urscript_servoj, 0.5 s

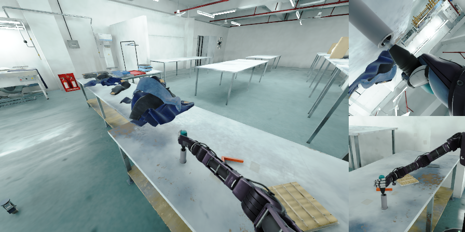R joints 52 23 -58 63 -3 1 -37, 727 -60 182, 100 -8 -3, 8 99 -7, 0, tips 15 38 101, 18 44 104, 4 39 101, -9 40 100, -23 53 92. Torso joints 666. Base. Head 0 30. Camera 143 -2 652, 87 0 -50, 0 -100 0
servoj([0.9015, 0.3932, -1.0158, 1.0986, -0.0601, 0.0151, -0.6374])
rq_move(255)
set_thumb([0.015, 0.038, 0.101])
set_index([0.018, 0.044, 0.104])
set_middle([0.004, 0.039, 0.101])
set_ring([-0.009, 0.040, 0.100])
set_little([-0.023, 0.053, 0.092])
set_torso([0.666])
set_base([0.000, 0.000, 0.0000])
set_head([-0.0007, 0.5228])

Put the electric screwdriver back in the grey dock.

servoj([0.8732, 0.3611, -0.9848, 1.0418, -0.0804, 0.0551, -0.6579])
set_thumb([0.019, 0.059, 0.090])
set_index([0.016, 0.023, 0.092])
set_little([-0.022, 0.052, 0.092])
set_base([0.000, 0.000, -0.0005])
